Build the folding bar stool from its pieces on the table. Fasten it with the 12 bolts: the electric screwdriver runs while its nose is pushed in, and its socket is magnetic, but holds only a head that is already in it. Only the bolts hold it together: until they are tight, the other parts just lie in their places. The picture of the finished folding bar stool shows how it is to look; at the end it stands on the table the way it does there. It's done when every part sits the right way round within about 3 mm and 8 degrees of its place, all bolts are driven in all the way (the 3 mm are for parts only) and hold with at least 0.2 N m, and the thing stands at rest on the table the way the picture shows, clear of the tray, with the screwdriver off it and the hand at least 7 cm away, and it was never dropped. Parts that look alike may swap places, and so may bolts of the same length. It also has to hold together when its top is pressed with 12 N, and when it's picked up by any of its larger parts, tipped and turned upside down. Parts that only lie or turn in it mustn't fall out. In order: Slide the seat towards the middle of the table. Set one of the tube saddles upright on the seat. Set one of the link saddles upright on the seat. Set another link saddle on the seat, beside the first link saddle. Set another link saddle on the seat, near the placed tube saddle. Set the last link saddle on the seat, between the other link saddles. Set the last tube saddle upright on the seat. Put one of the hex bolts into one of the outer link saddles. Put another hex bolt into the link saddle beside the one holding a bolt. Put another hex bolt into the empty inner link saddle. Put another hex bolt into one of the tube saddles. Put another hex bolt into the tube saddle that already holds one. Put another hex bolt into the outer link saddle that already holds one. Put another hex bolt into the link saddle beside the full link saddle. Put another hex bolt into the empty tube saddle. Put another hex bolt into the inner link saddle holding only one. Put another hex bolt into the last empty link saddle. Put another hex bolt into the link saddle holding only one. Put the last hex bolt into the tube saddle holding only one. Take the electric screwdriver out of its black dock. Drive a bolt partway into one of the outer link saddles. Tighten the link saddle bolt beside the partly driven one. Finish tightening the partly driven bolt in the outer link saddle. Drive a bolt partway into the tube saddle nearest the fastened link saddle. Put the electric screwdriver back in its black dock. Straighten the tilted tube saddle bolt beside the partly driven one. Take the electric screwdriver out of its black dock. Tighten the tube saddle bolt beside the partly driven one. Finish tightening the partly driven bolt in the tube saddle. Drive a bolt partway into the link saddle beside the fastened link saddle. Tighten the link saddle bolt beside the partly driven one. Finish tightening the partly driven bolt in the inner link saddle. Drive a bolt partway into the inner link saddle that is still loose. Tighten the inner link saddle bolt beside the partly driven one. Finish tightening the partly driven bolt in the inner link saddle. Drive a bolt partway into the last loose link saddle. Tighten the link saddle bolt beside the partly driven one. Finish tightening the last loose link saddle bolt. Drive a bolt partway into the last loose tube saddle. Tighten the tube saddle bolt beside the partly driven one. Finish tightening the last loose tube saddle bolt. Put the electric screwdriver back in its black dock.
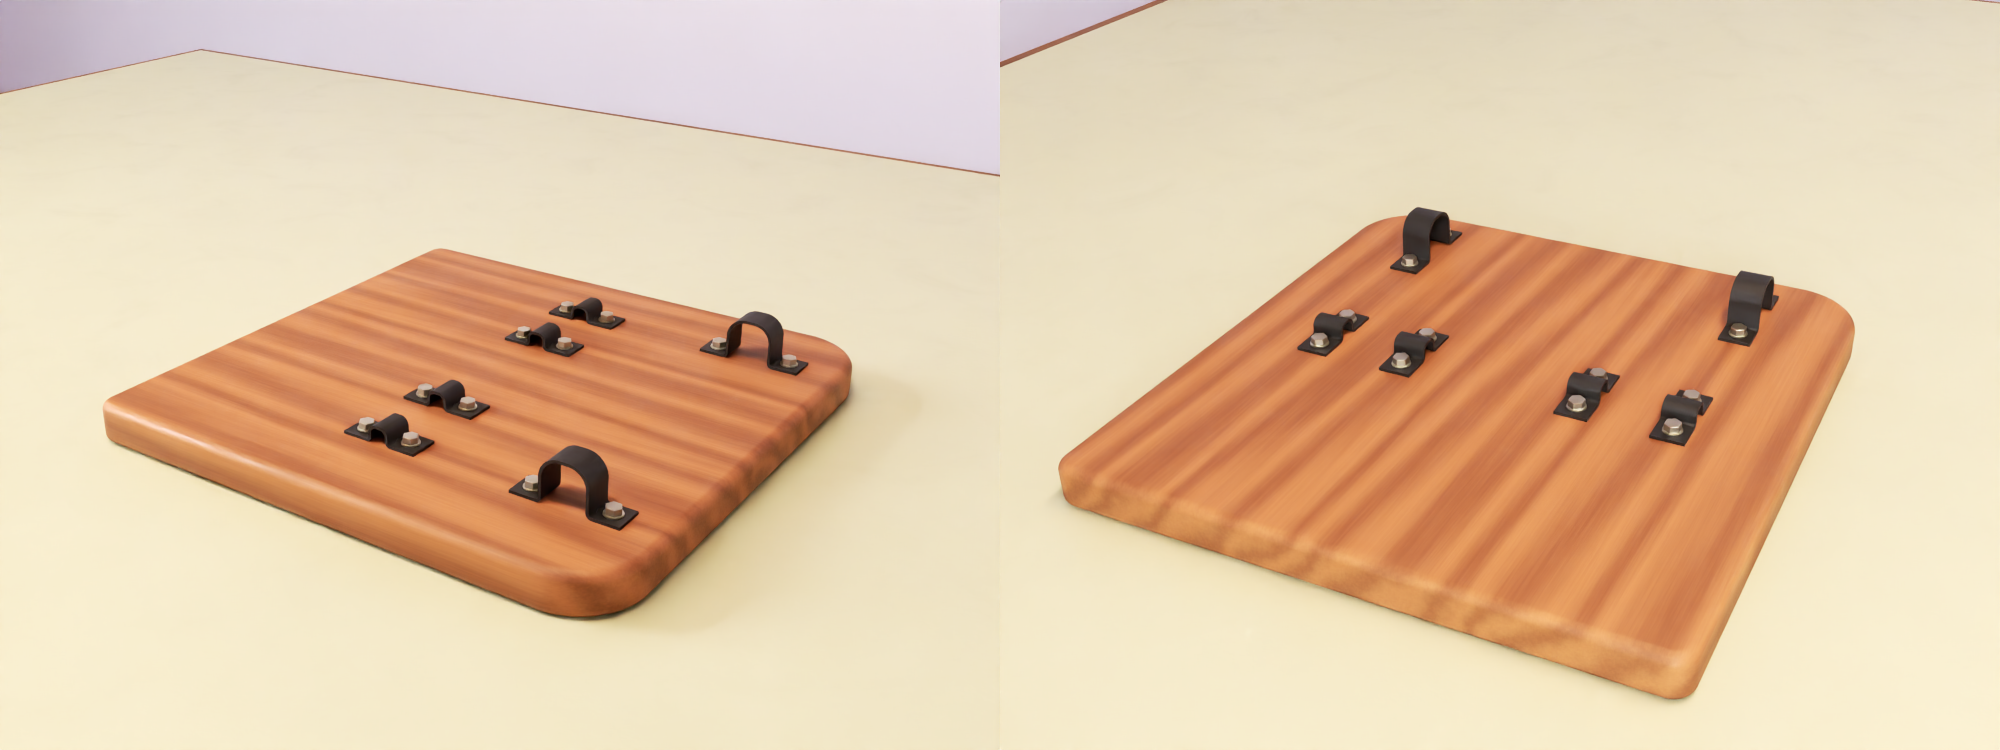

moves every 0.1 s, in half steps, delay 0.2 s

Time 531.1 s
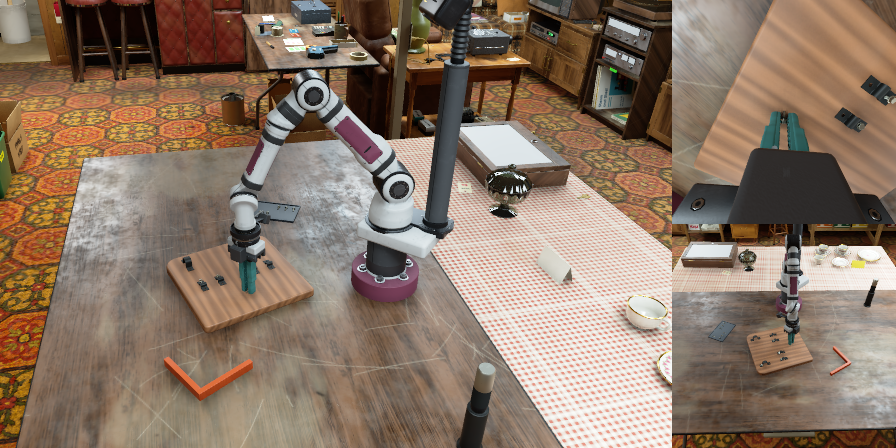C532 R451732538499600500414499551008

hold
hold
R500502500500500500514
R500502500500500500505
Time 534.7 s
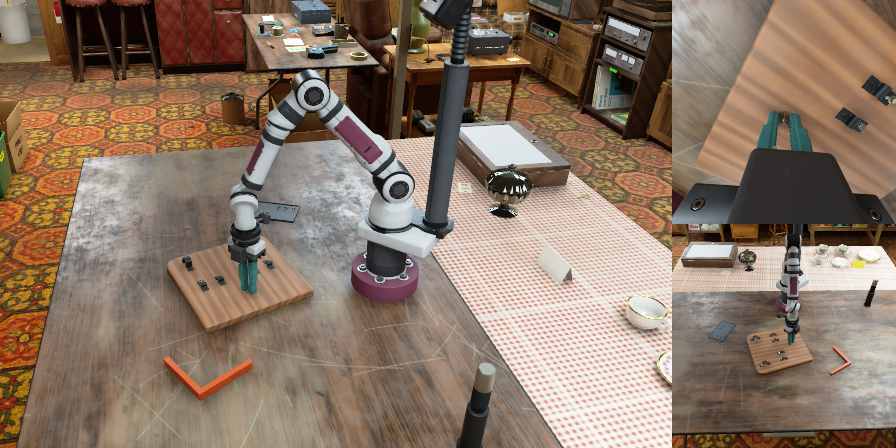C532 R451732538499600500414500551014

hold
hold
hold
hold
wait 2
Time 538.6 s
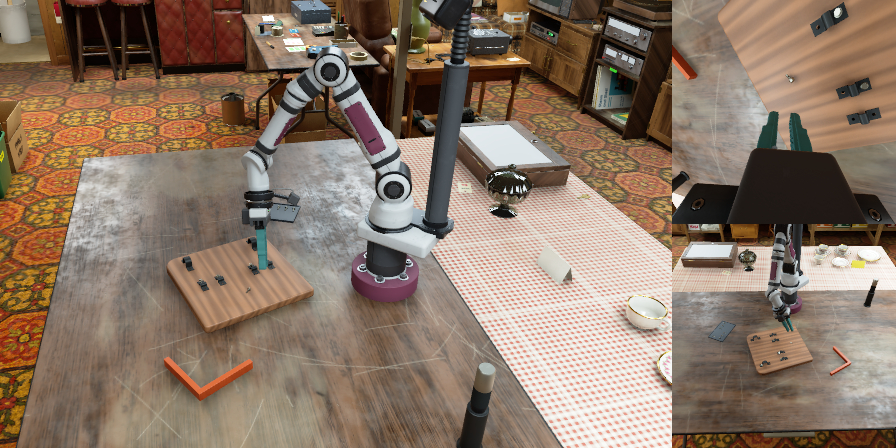C532 R460716540506593464508536593013

R506492491477554476500
R504494491477554476500
R500494492475554476500
R497496495475554474500
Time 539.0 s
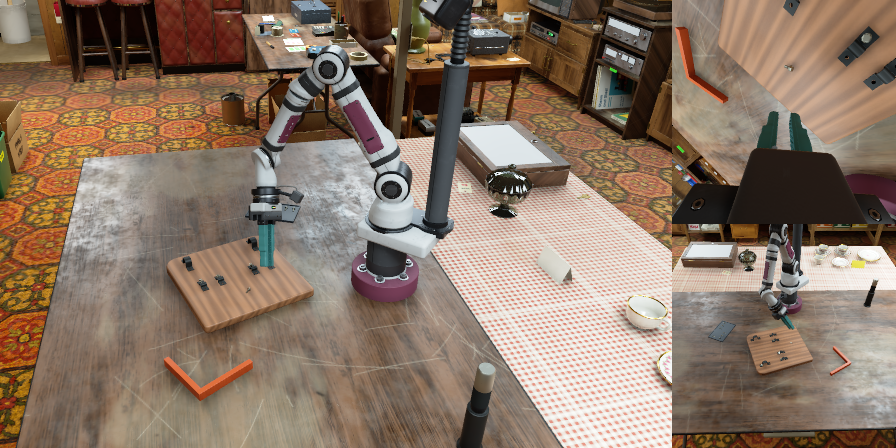C532 R462714538502585447550545574013

R495500497475552474500
R492502500475552474500
R489504502473552474500
R487506505473552474500
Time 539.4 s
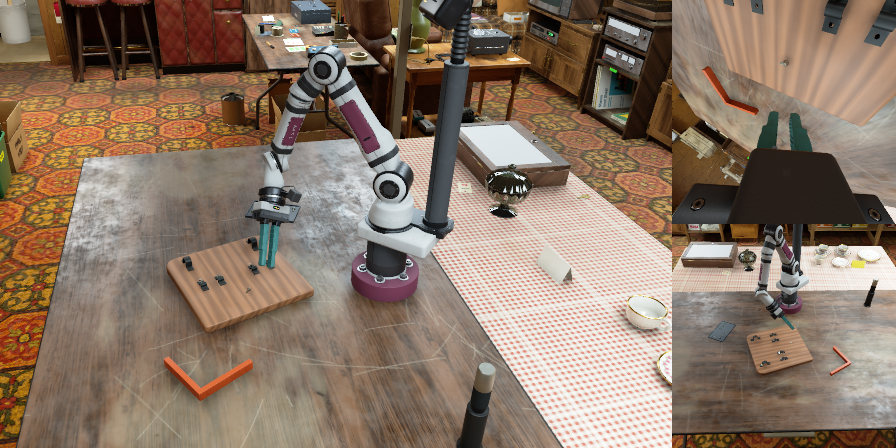C532 R461713537493574433581543539013

R483508511473550474500
R482512517473552474500
R482516518473552474500
R481524520475548474500
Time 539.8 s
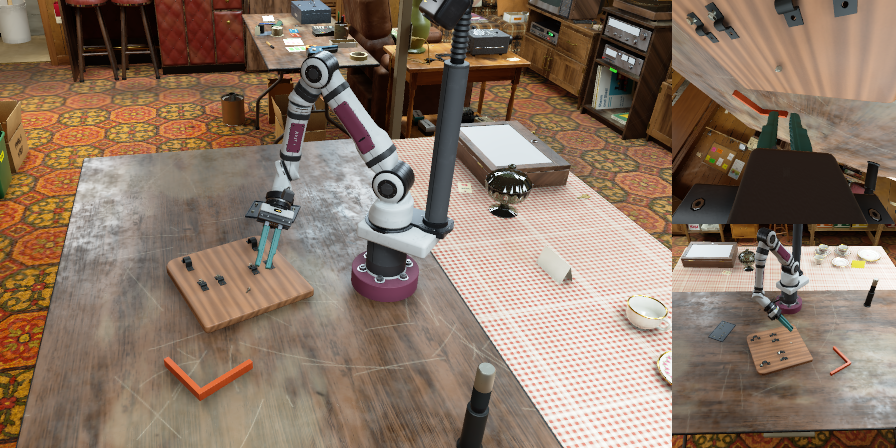C532 R458714538480562425596529498013

R482534518477544474500
R484540509483532482500
R487542495492518490500
R493532492
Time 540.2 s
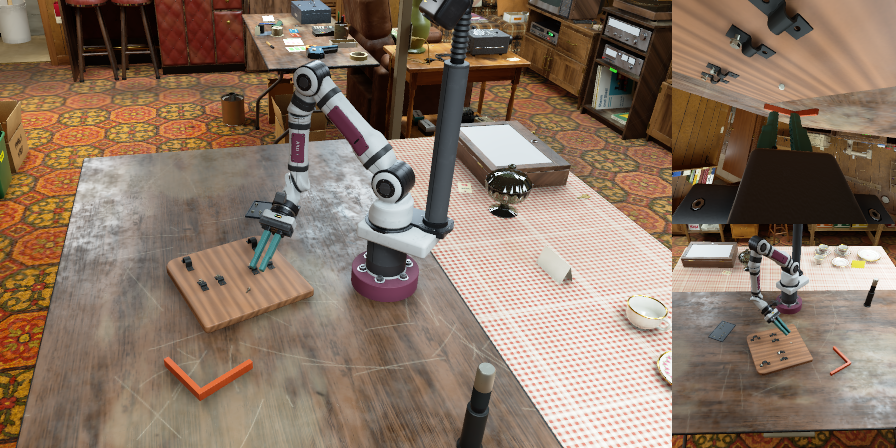C532 R454719543464553423592506461013

R497514495500502498500
hold
hold
hold
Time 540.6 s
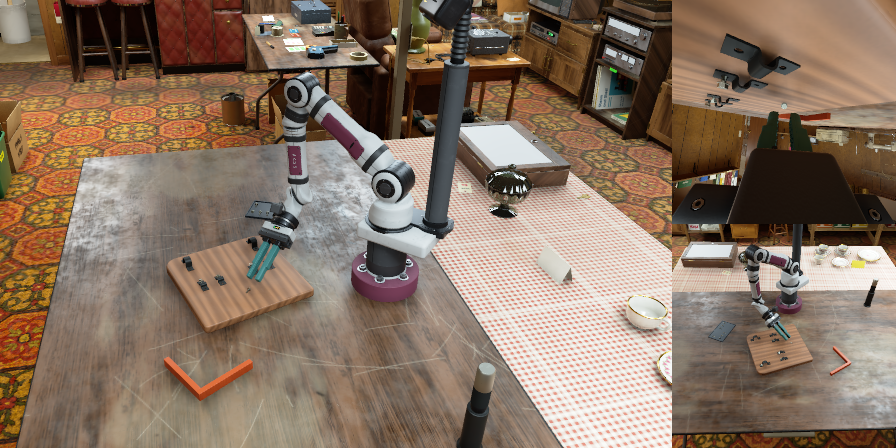C532 R452725542460552424588500453013

hold
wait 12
R497506495
R492512488
R489516483500498500500
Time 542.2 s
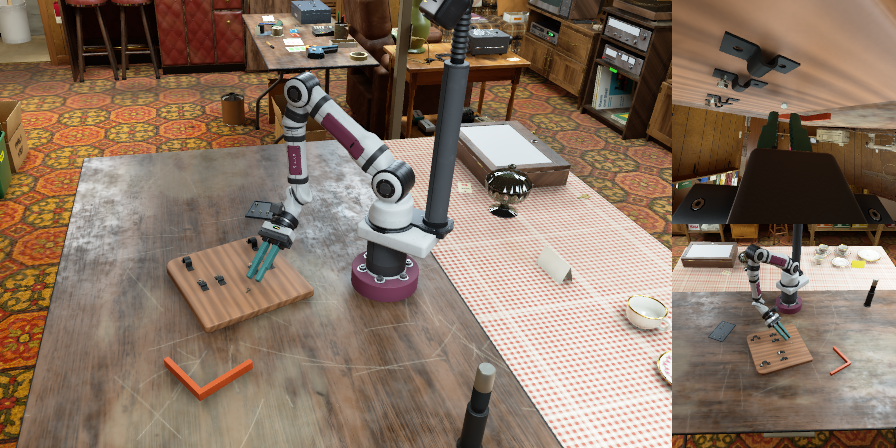C532 R452725542460552424588500453013

R490516481
R489514483
R493512486
R495508493
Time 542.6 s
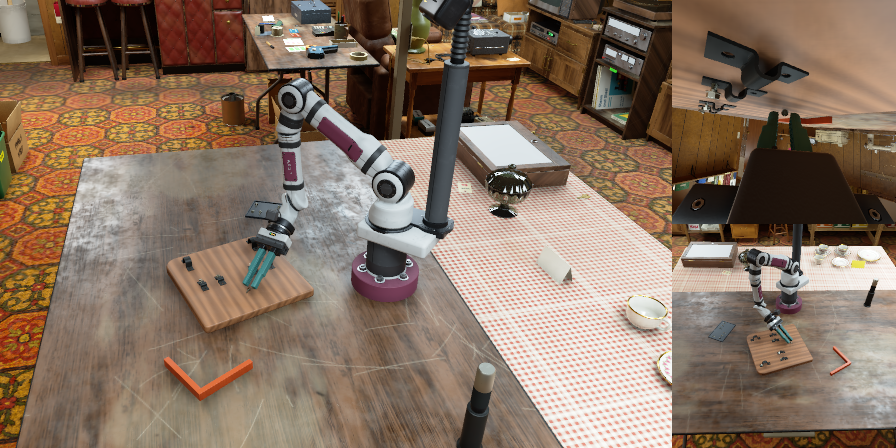C532 R450728538461552424589499454013

hold
hold
R500504498
hold
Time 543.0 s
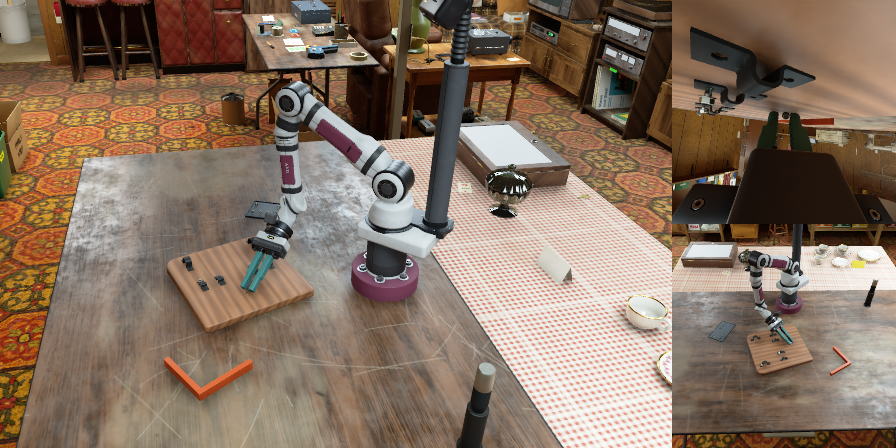C532 R449729537461551424589500454013

R500504500502500500487
hold
hold
hold
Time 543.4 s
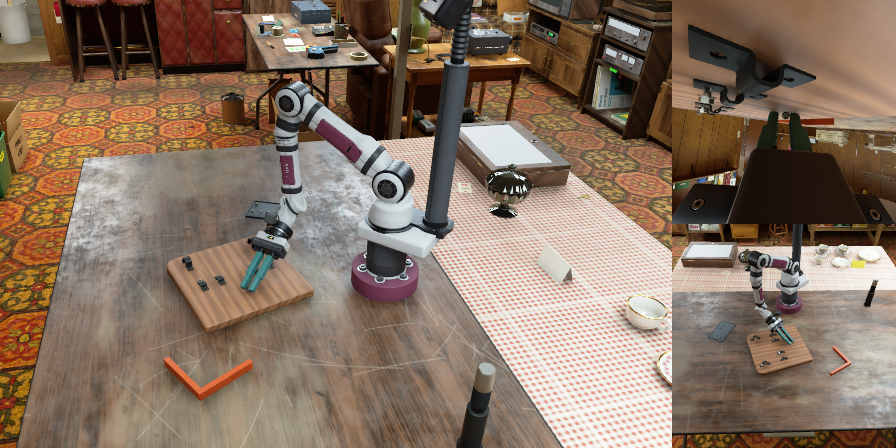C532 R449729537460551424589500454013

hold
hold
hold
hold
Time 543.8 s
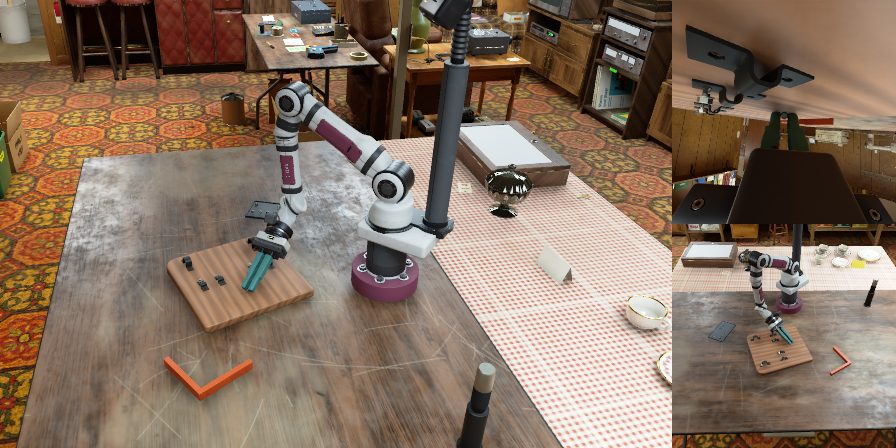C532 R449729537461551424589500454008

hold
hold
hold
R500500500
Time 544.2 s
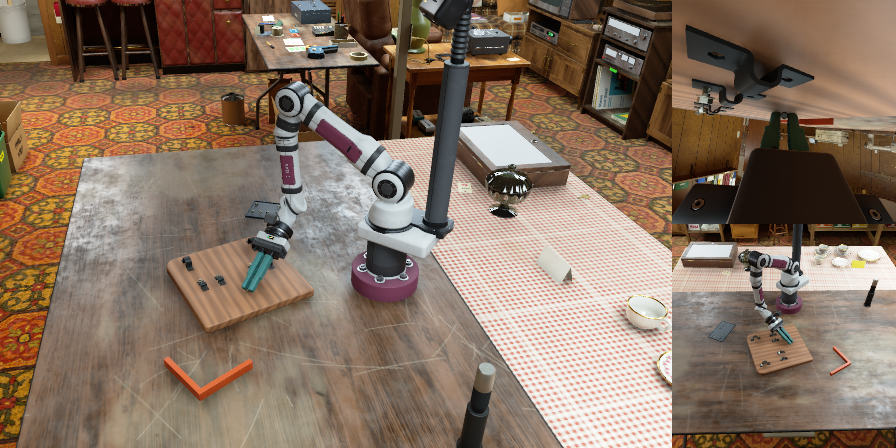C532 R449729537461551424589500454008

R500492500
R500484500
R498480500
R498484500
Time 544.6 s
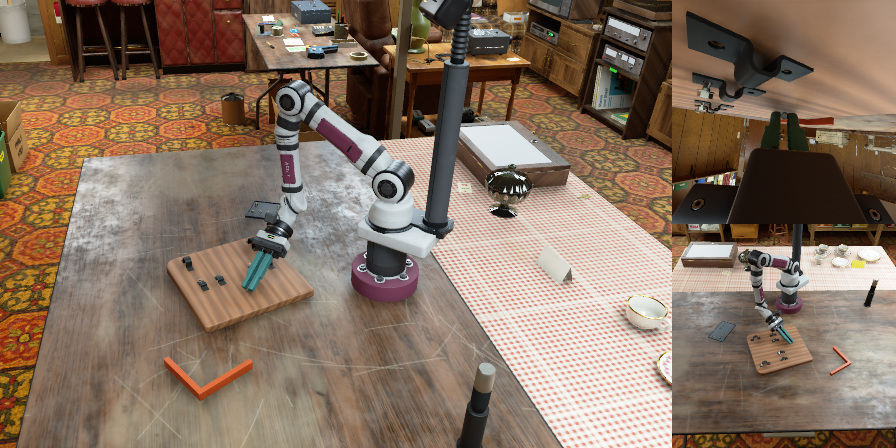C532 R449728537461552424589500454008

hold
hold
hold
hold
hold
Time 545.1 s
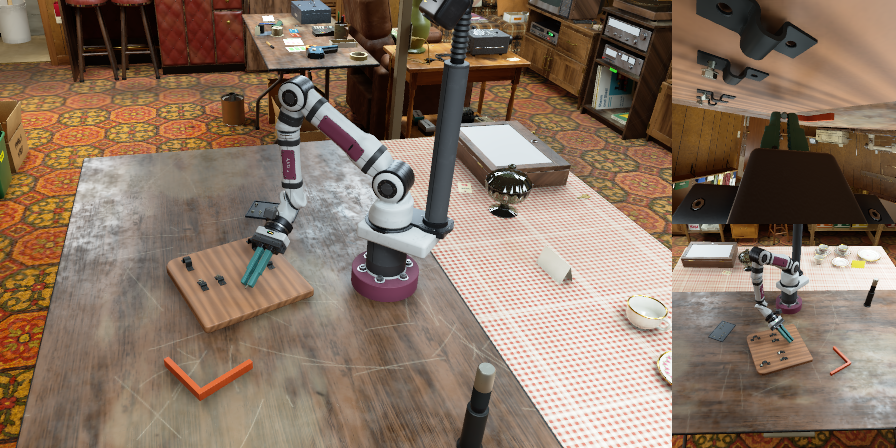C532 R449726536461552424589500454008

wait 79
R500492500
R500480500
R498466498500494500500
R499454494502488500500
R507450485510474502500
R516456481516458503500
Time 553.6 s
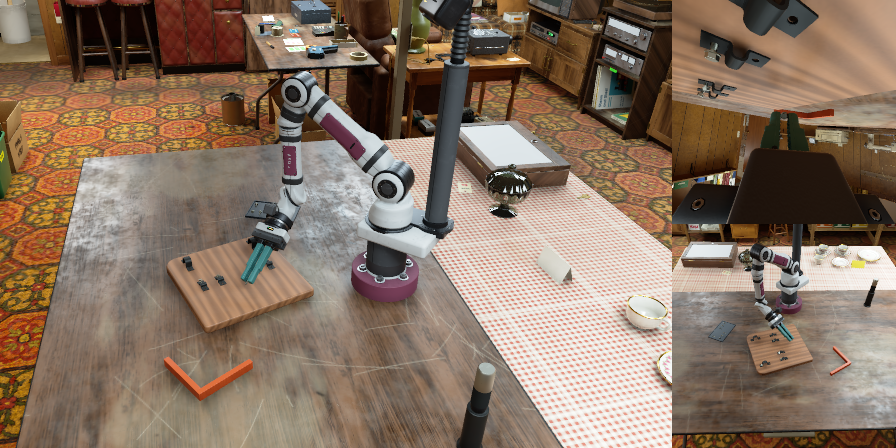C532 R449722536462552424589500455008

R517472487522450501500
R515486499531448499500
R507500514540452496500
R496508530544456497500
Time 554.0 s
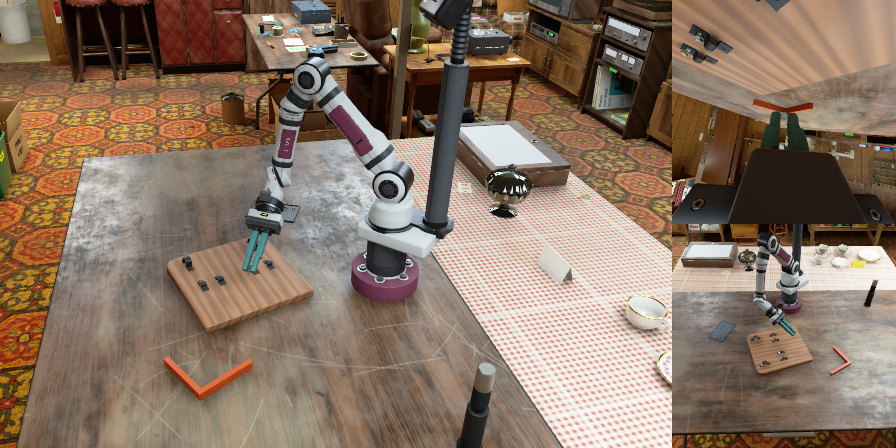C532 R451713533481561423598505480008

R483514541547462500500
R470518551551466503500
R453520555554470506500
R438518558557474510500
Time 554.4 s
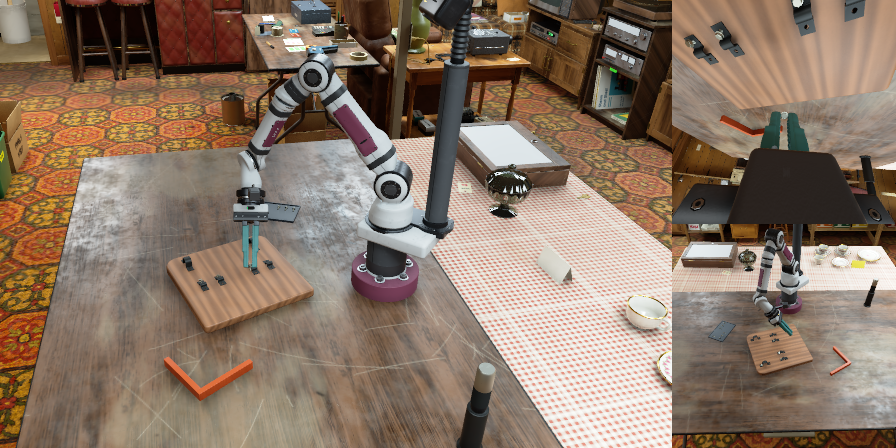C532 R451714539505582443599504514008

R424516555556476516500
R411514550555476520500
R401510540552478526500
R395506530547480529500
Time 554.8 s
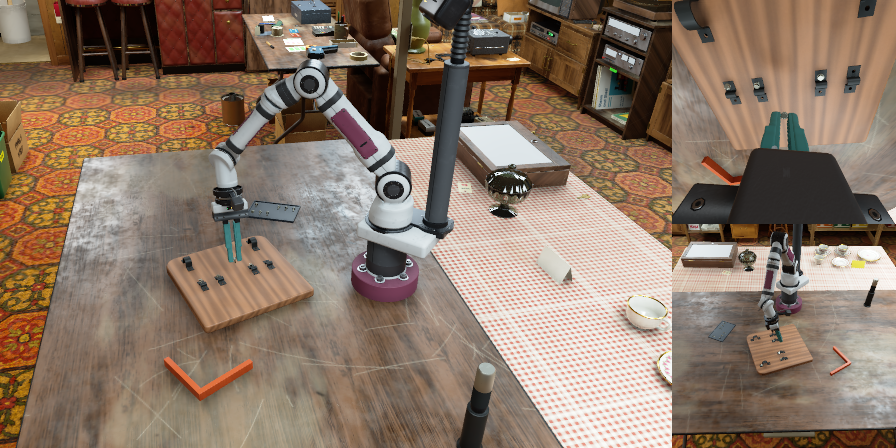C532 R439718551507598480594501535008

R402512517541482527500
R417522504533482526500
R447532499520488519500
R480538500508494508500
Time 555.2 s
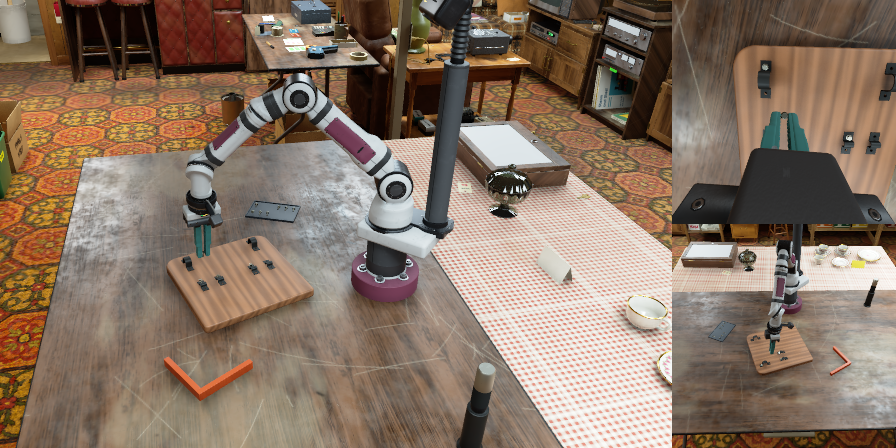C532 R418720557490599514587502548008

R498530500
hold
hold
hold
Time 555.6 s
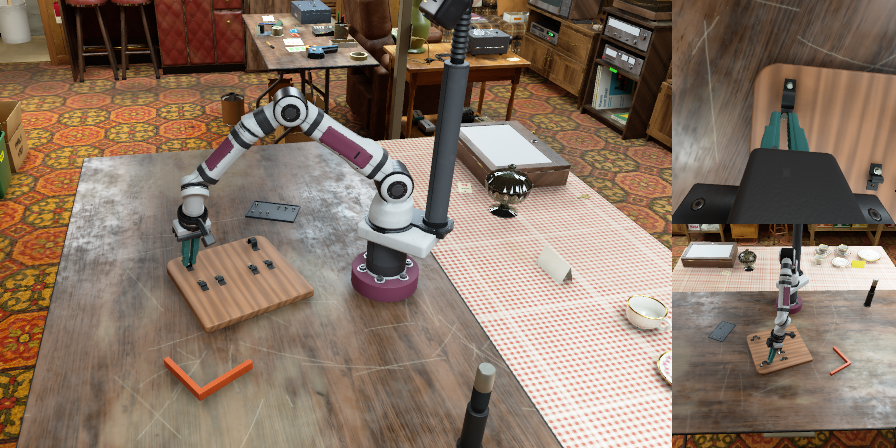C532 R411727557481596522584504554008

hold
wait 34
R500502500
R500510502
R500516502
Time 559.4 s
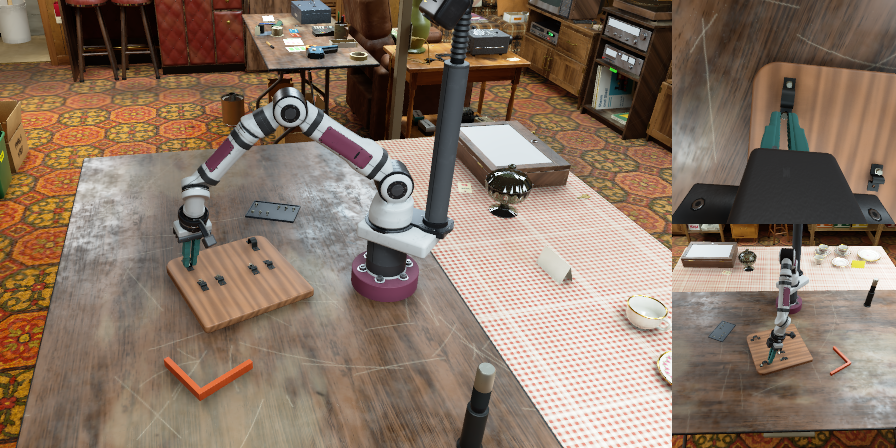C532 R411727557481596522584504554008

R500512502
hold
hold
hold
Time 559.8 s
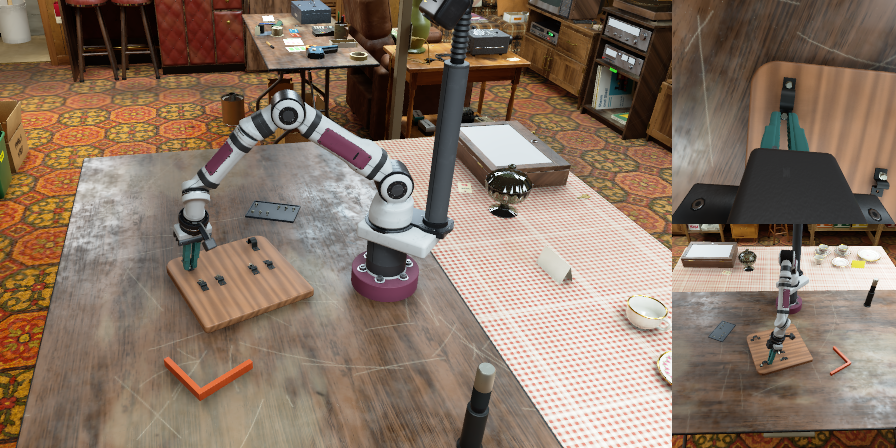C532 R411729558481596522584504554008

hold
hold
hold
R502500500
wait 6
R500504500
R500508500
hold
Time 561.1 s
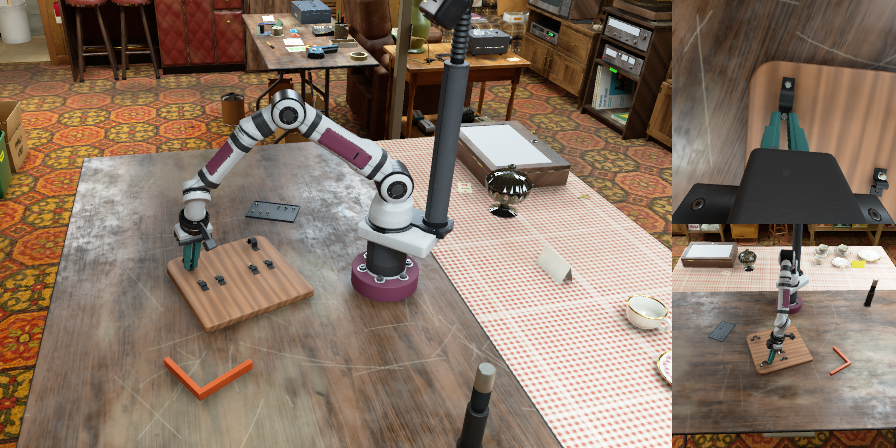C532 R411729558481596522584504554008

R500502500
hold
hold
hold
hold
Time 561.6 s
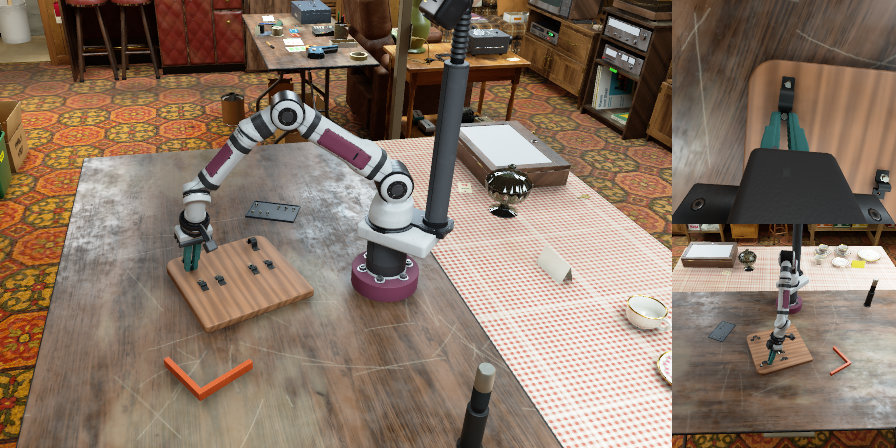C532 R411731558481596522584504554008

R500502500
R500504502
hold
hold
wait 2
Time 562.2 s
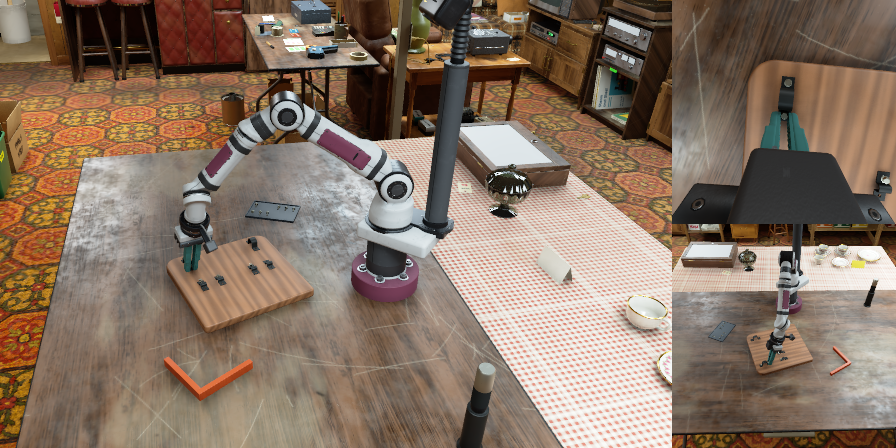C532 R411731558481596522584504554008

hold
hold
hold
R500500500500500500515
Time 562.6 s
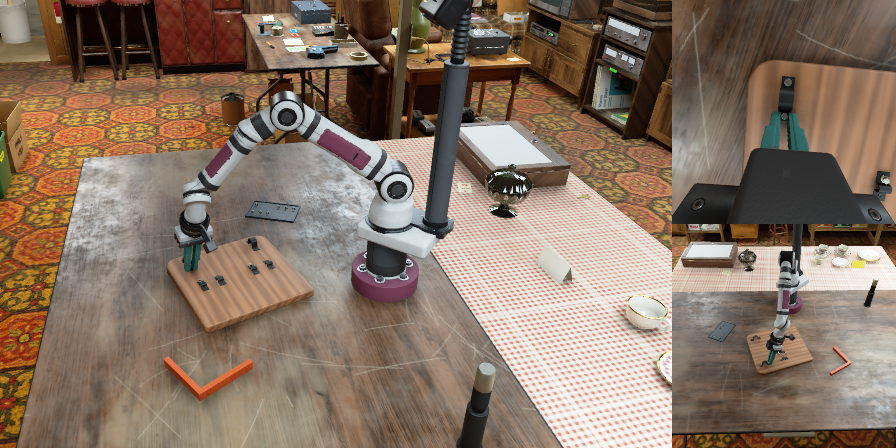C532 R411731558481596522584504554008

R500500500500500500505
hold
hold
hold
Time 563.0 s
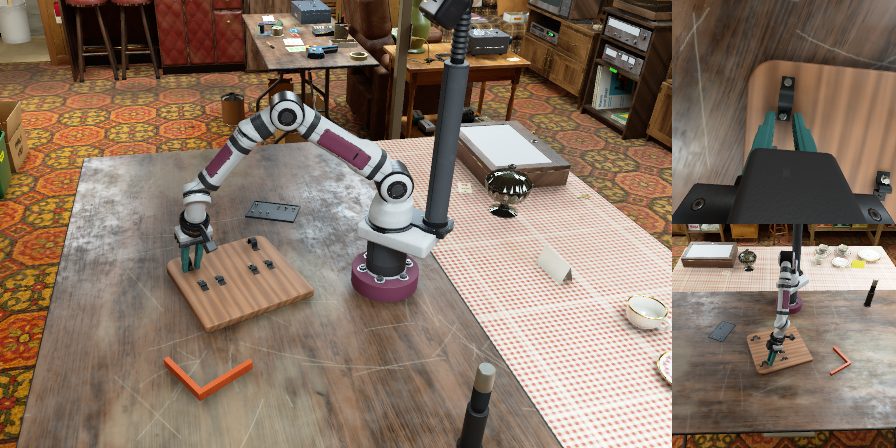C532 R411731558481596522584504554023

hold
hold
hold
hold
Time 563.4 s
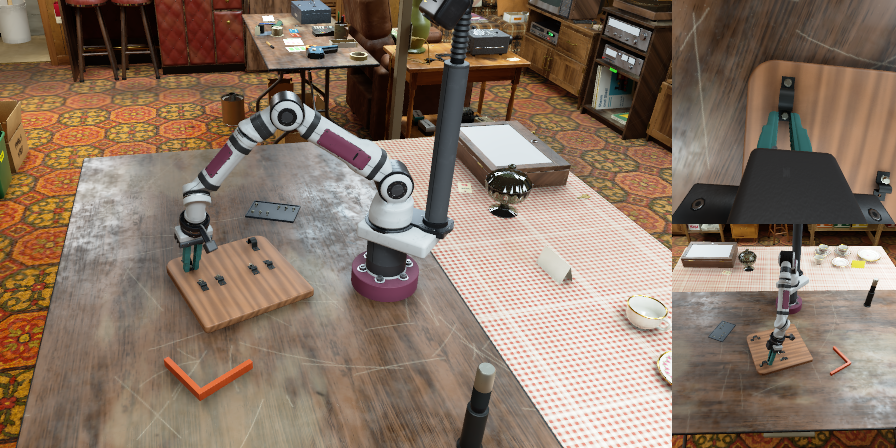C532 R411731558481596522584504554013

hold
hold
hold
hold
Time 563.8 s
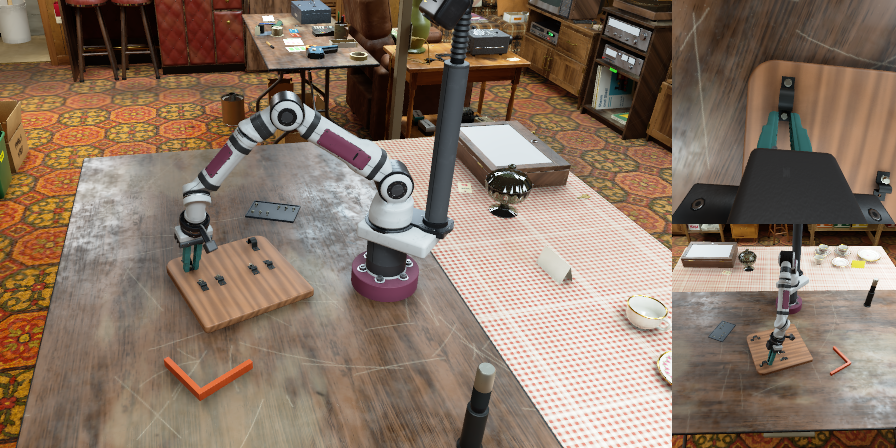C532 R411731558481596522584504554013

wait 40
R500498500
R500488498
R500478500
R500466510500502502500
R502460529498506502500
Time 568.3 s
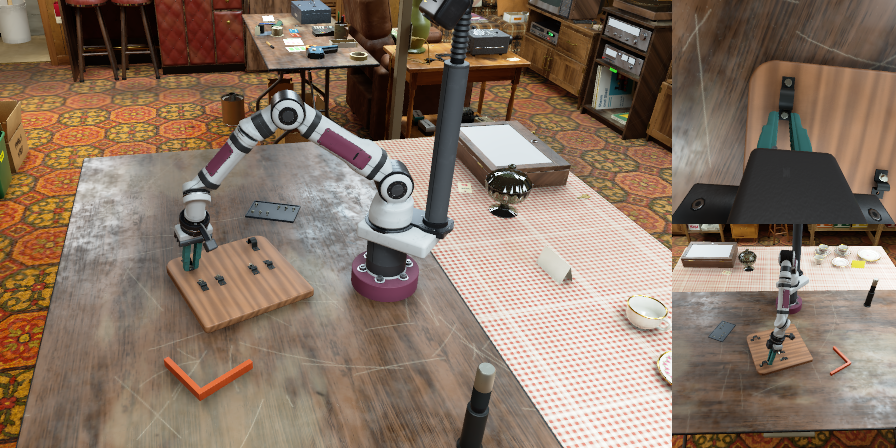C532 R411729558481596522584504554013

R500464555498512500500
R501474580498518500503
R506482593496522499500
R511484599496524499496
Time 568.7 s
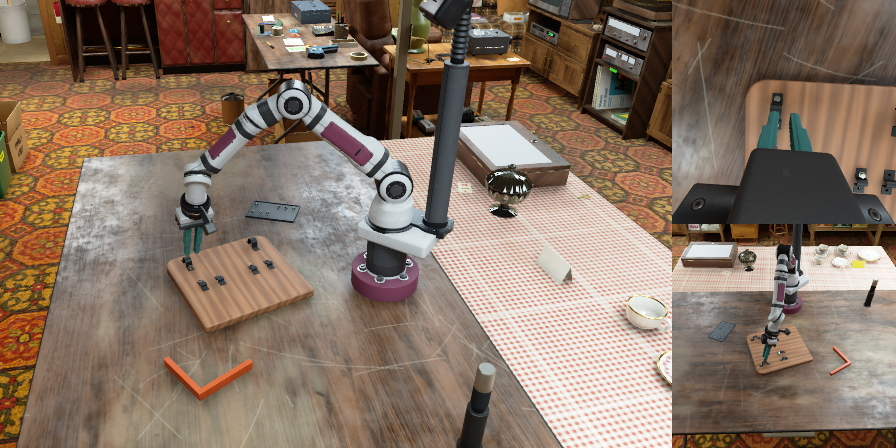C532 R411722566482596522587505549013

R515484600497522497500
R521486601497522497500
R530492599496522499507
R536496598496522499500
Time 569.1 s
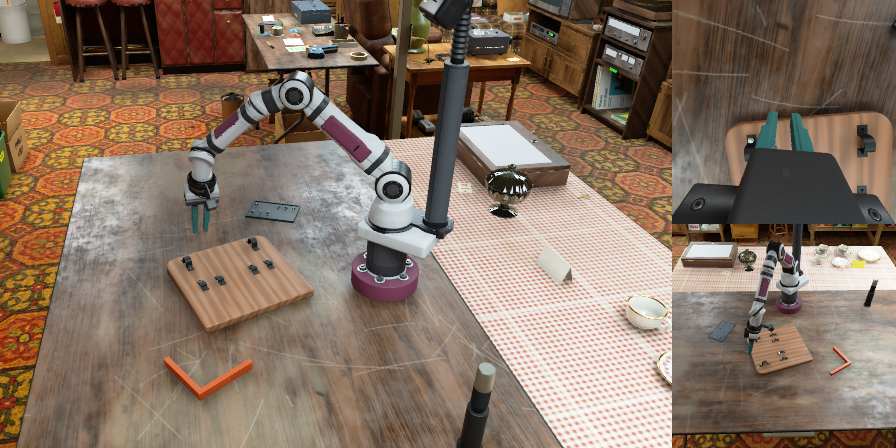C532 R414719587486597521594506534012

R541498595497524497500
R543502591495524497500
R550506589495522497500
R555508586495522495500
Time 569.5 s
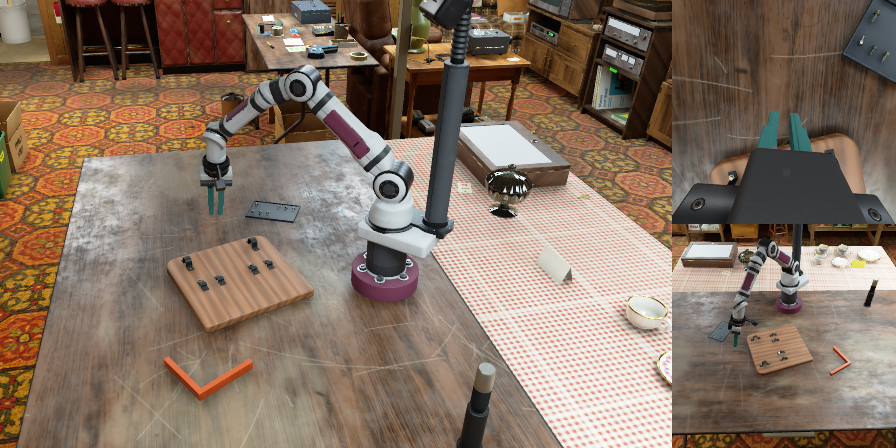C532 R421718607490598518598506517012

R560510583493522494500
R564512580493522496500
R569514577493522496500
R574518572491522496500
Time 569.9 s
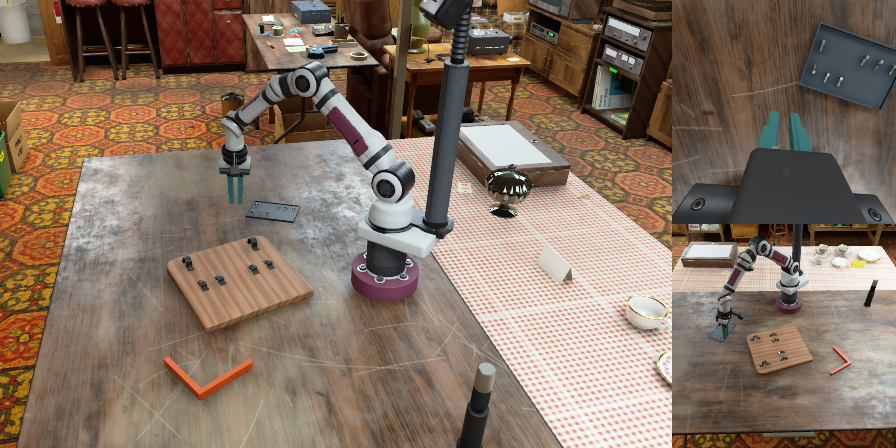C532 R433719625495599513600504501012

R578520566491522496500
R577522560490522498500
R571528548490520498500
R562534536492518498500
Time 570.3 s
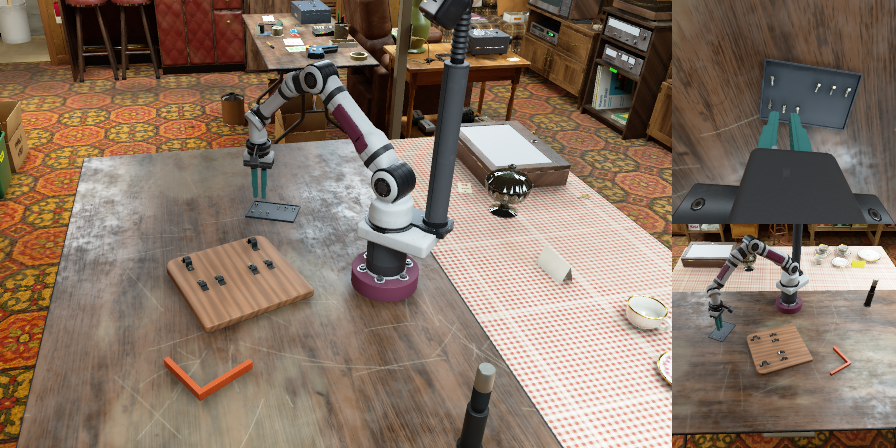C532 R448723640499600506599502486012

R538538521495512497500
R520536511
R507522504
R502508500
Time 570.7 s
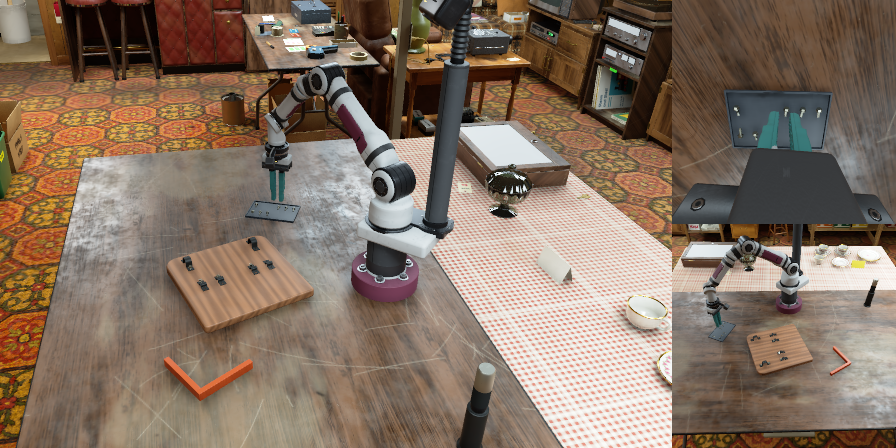C532 R459730646500600500597500475012

hold
hold
hold
hold
hold
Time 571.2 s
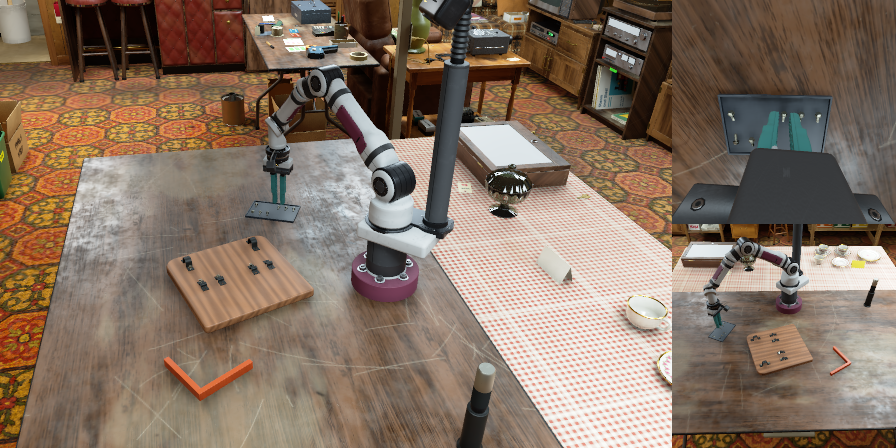C532 R459732646501600501597500475012

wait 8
R500506500
R498518498500502500500
R497524497500504500500
R498522500
R500518500
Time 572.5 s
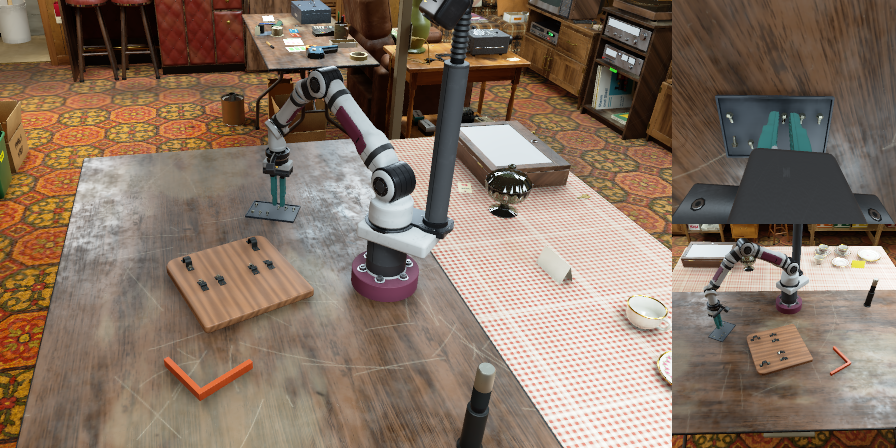C532 R459734646501600501597500474012

hold
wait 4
R498506500500500500488
hold
hold
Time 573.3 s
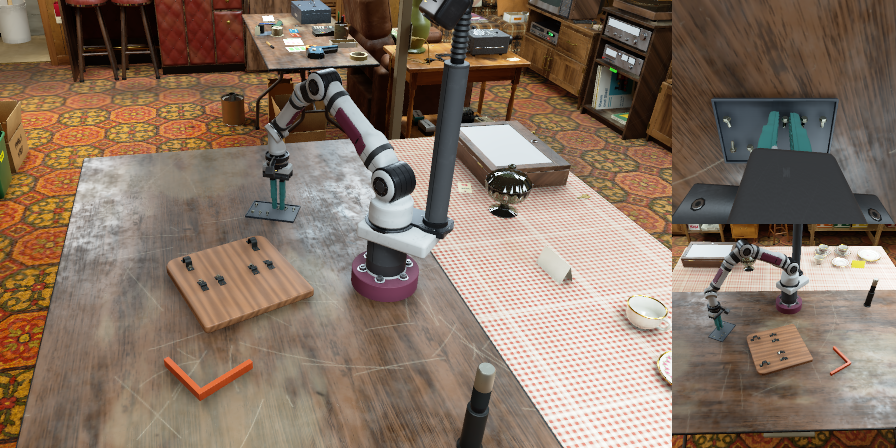C532 R459736646501600501596500473012

R500506498
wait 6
R500504498
R502496498
R502488498
R500480500
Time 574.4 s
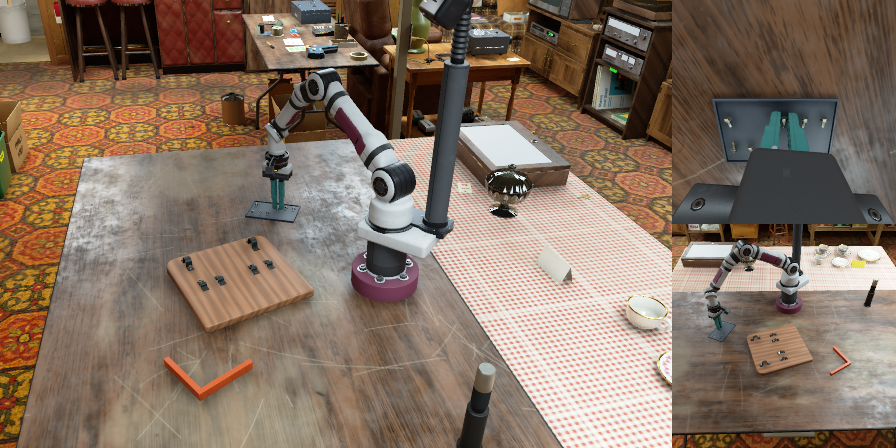C532 R459736646500600501596500473008

R498482500
hold
hold
hold
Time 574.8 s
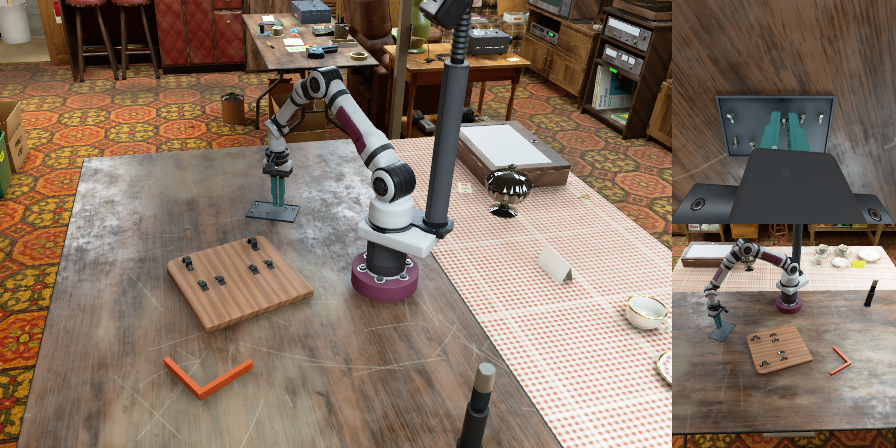C532 R459733646501600501596500473008

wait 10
R500496500
R500488500
R498476498
R490462492502502502500
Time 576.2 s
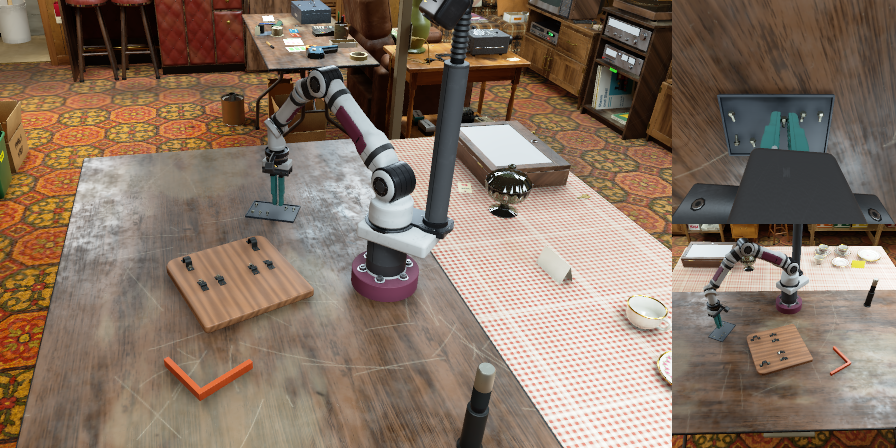C532 R459733646501600501596500473008

R476454478
R456456458503504505500
R440462438505506505500
R435466424505506507500
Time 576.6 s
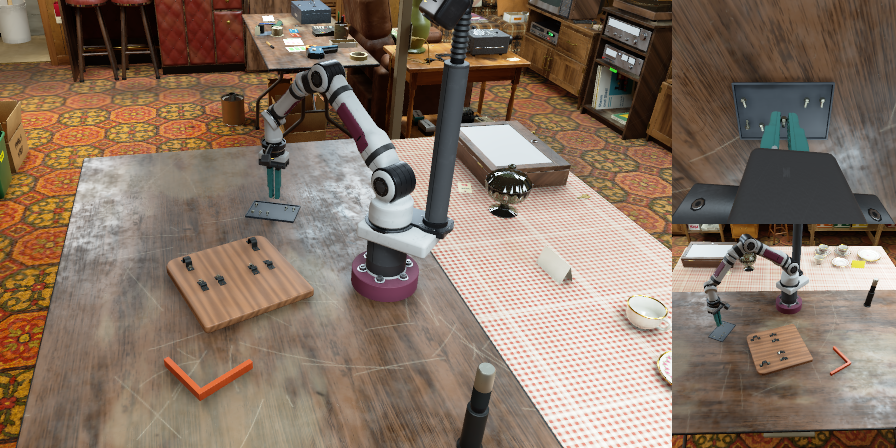C532 R455724643499600502596502472008

R436468418502504509500
R441472415500506508500
R446476412498506508500
R453480408498506508500
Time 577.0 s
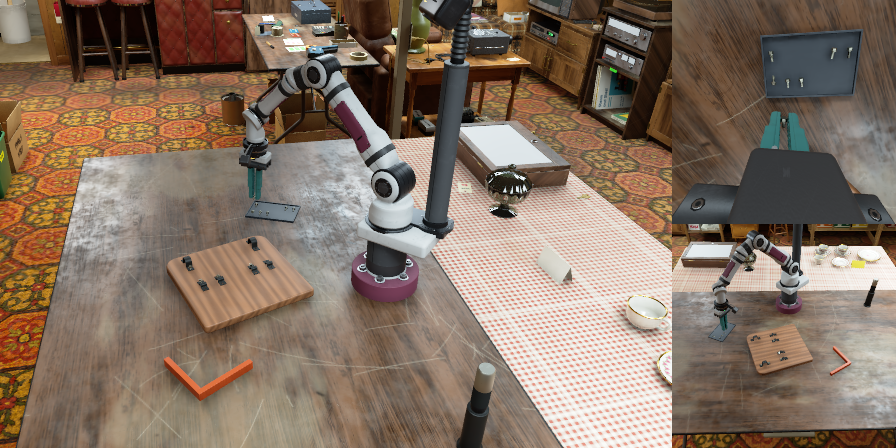C532 R442717627494600507595508468008

R458482403496506507500
R465484398497506505500
R472488394495506505500
R479492391495506505500
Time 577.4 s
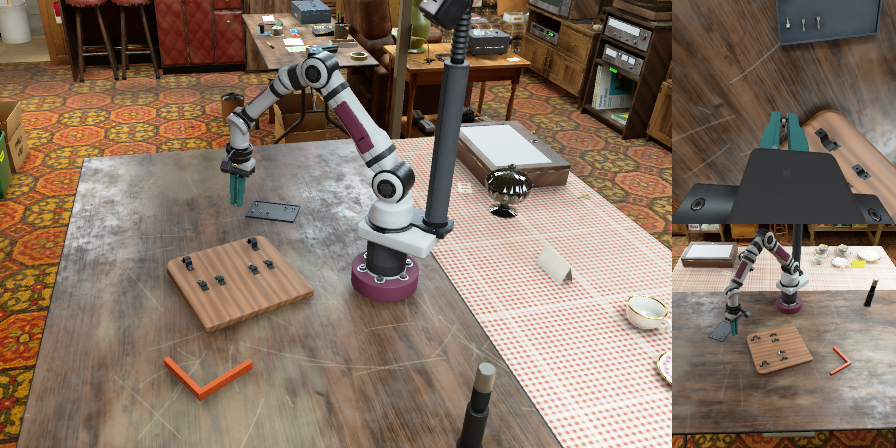C532 R432713607490599507593512464008

R485496390493506503500
R495500392492506500500
R507506393492508500500
R517510393492508498500
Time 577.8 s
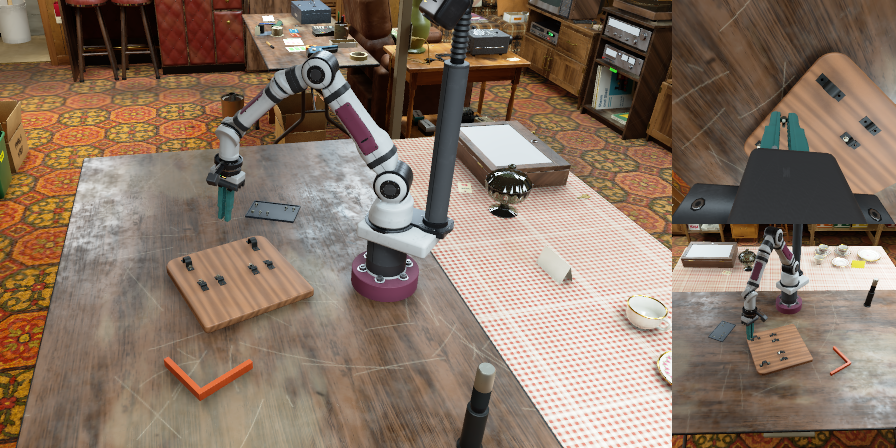C532 R429711585488599505591514460008

R526514393493506496500
R537520398493506492500
R546524404493506492500
R553528407494506490500
